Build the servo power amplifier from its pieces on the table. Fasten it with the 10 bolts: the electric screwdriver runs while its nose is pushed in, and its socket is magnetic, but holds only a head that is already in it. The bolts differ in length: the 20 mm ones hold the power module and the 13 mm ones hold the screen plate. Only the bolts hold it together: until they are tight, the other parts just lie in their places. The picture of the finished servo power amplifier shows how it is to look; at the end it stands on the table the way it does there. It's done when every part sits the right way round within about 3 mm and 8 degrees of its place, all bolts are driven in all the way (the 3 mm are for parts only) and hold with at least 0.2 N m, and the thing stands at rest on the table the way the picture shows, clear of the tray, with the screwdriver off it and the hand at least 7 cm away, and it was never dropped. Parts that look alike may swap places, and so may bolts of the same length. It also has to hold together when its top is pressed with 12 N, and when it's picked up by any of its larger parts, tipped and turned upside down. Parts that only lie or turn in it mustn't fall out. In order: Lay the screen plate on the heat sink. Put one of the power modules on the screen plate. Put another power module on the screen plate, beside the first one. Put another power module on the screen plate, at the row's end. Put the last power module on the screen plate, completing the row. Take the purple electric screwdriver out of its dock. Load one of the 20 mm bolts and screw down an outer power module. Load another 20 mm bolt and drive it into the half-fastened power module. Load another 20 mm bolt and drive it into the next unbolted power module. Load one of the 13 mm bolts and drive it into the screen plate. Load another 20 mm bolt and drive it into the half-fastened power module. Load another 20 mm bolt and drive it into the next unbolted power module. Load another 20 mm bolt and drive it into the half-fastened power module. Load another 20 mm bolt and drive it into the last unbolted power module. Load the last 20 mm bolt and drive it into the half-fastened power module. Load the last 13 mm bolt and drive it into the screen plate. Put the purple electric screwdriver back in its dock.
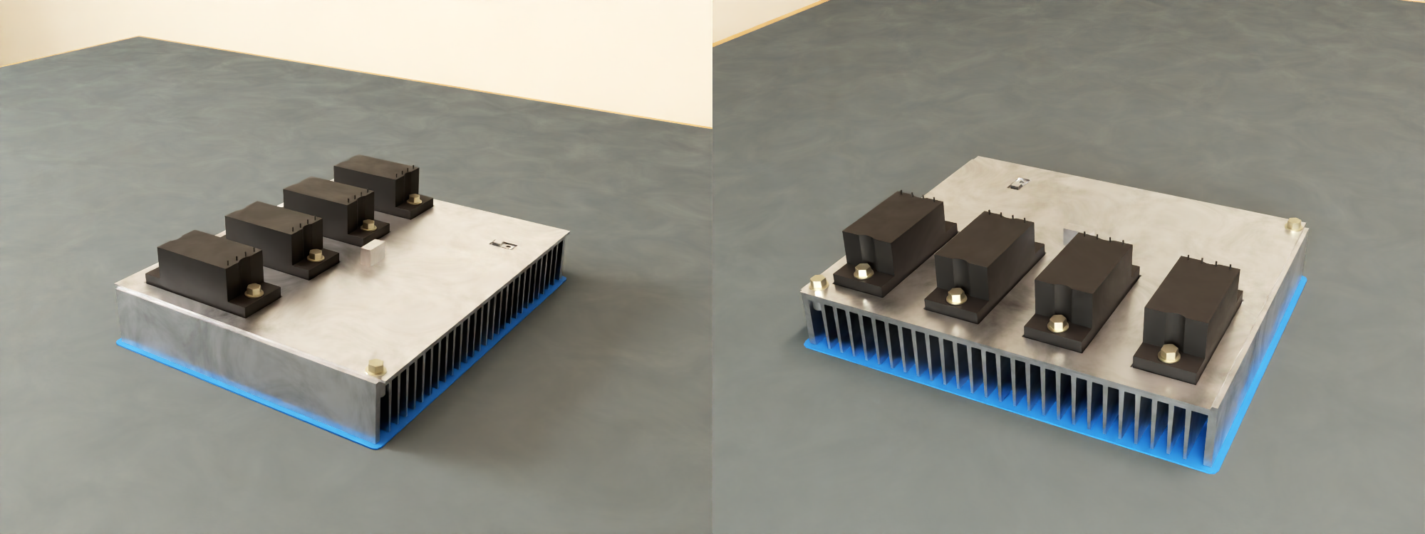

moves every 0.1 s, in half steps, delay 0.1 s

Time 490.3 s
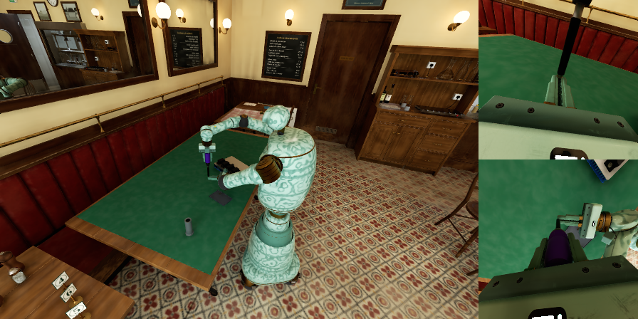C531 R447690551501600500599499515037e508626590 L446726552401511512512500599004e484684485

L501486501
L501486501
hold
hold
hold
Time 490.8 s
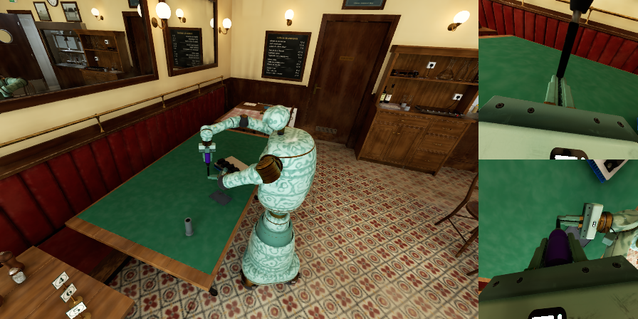C531 R447689551501600500599499516037e508626590 L446724552401511512512500599004e483683485

hold
hold
hold
hold
hold
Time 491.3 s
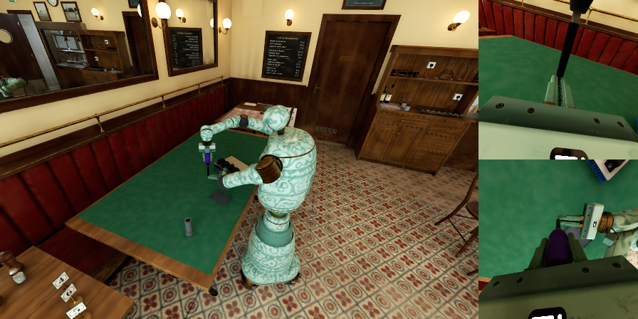C531 R447689551500600500599500516037e508626590 L446724552401510512512500599004e483683485

hold
hold
hold
hold
hold
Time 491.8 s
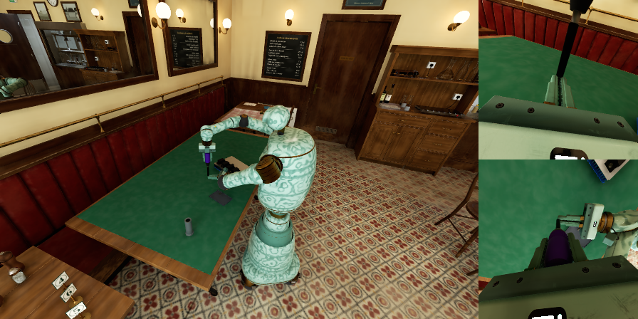C531 R447689551500600500599500516037e508626590 L446724552401510512512500599004e483683485

L500496500499498501516
hold
L503498500500500500500
hold
hold
